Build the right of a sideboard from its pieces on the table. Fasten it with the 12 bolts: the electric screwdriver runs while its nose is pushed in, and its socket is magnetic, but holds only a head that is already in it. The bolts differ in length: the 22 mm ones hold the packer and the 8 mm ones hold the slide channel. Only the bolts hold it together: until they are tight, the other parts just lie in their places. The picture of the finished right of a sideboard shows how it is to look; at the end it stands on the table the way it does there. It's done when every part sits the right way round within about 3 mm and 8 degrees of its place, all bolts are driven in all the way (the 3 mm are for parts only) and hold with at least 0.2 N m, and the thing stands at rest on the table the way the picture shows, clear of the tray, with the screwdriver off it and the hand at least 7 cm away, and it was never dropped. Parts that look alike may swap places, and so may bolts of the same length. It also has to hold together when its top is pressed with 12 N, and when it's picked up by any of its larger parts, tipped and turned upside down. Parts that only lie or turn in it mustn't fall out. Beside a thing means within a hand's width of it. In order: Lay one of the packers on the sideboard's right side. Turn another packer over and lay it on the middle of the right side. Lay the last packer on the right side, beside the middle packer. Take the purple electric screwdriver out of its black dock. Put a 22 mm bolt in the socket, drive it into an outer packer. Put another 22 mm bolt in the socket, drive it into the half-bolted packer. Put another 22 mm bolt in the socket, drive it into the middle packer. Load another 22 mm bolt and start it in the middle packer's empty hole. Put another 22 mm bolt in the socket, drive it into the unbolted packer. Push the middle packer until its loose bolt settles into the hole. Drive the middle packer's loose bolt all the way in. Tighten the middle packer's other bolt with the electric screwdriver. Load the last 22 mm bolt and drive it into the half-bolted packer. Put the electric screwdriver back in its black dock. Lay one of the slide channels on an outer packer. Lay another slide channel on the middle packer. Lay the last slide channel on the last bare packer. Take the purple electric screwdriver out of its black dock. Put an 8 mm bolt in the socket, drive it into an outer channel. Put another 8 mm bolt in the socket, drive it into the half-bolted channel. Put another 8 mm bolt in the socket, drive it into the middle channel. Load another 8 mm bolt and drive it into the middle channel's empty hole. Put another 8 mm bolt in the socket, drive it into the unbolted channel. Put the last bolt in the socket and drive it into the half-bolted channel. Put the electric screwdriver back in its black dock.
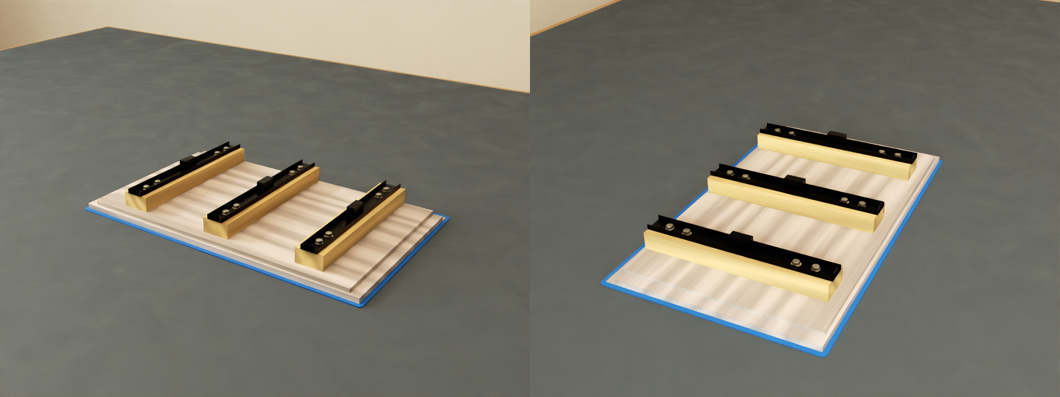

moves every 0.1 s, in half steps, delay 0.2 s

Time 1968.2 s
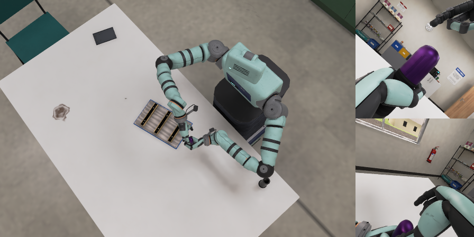C570 R494895370536593492487497401043t513501605i513577605m505537563e461877465 L483923374412496547547499588000t529450589i516470567m504473565e589916333

hold
Li501493475
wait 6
Lm501490475
hold
hold
hold
Lm500490475
hold
hold
hold
hold
hold
Lm500490475
hold
hold
Lt499488492
hold
hold
hold
hold
Lt498488493
R500496504 L503492501
R488500516499496503500 L510470497497504502500m499490475
R471506530500494504500 L520444491494512506500
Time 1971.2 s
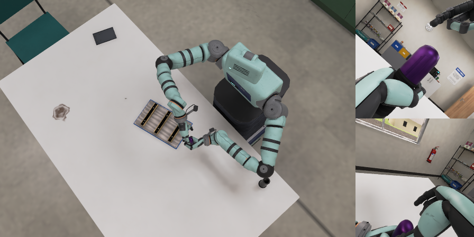C570 R494895370536593492487497401043t513501605i513577605m505537563e461877465 L483923374412496547547499588000t530449588i517470567m505473565e589916333

R450512549500492509500 L531430485493516511500i500493475
R433516563500488512500 L538428481489518513500
R428518568501486513500 L525454488492514509500
R430520567501484513500 L510482497m500489476
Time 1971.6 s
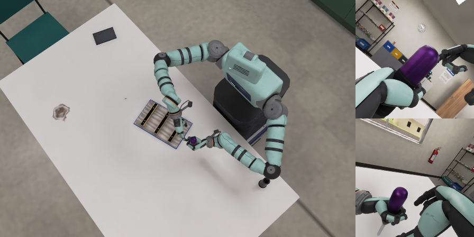C570 R483898380530595494494495400043t513501605i513577605m505537563e457880475 L489909371418492556556508583000t529450588i516470567m504474564e599908330

R431526564502486512500
R434532562501488511500 Lm501489476
R438542561501488511500
R438548558501488511500 L502496503499500498500i501493475
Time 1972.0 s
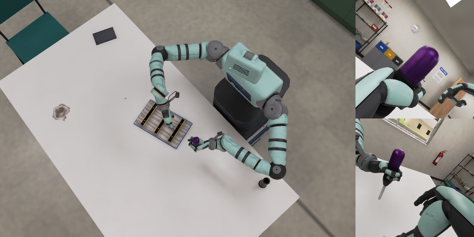C570 R469903392522597497504496400043t513501605i513577605m505537563e454884485 L490908370419491559558510581000t529450588i516470567m504474564e601907330

R441552554500488512500
R444556552501488511500
R445560549501490511500e501526534 Lt499488492
R447562548501490511500
